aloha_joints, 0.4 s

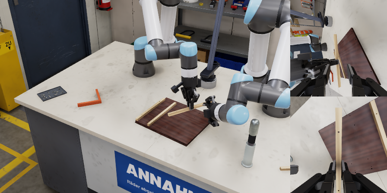R joints 40 19 102 131 88 -109, 433 87 138, 10 14 -99, -50 -85 -17, 12. L joints -7 20 100 68 54 114, 480 191 169, -57 -66 -49, 33 36 -87, 42. Camera 1658 631 1026, -71 -46 -54, -54 84 -2
[-0.114, 0.352, 1.744, 1.179, 0.947, 1.982, 0.49, 0.706, 0.337, 1.789, 2.295, 1.531, -1.899, 0.14]

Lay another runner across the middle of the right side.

[-0.271, 0.047, 2.033, 1.423, 1.109, 2.032, 0.49, 0.646, 0.322, 1.863, 2.242, 1.547, -2.233, 0.01]
